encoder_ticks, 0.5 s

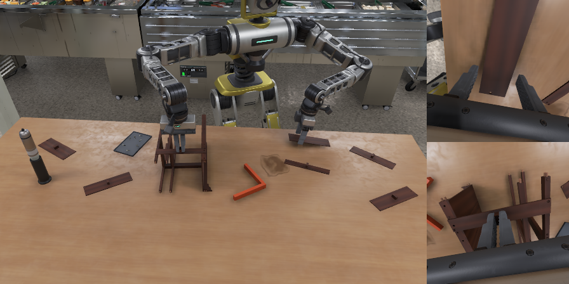R joints 100 69 -99 80 93 -90 28, 459 -464 170, 0 0 -100, -30 -95 0, 7. L joints 67 31 -85 106 74 -82 -40, 381 62 32, -5 -13 -99, 92 -40 0, 65. Torso joints 363. Base. Camera 1353 -636 888, -75 24 -61, 32 95 -1
3181,2838,921,2955,3109,1020,2363,7,2810,2403,1079,3249,2893,1114,1595,65,363,0,0,2048

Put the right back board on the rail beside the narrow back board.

3180,2837,920,2954,3109,1021,2362,0,2805,2401,1075,3244,2888,1119,1588,25,363,0,0,2048
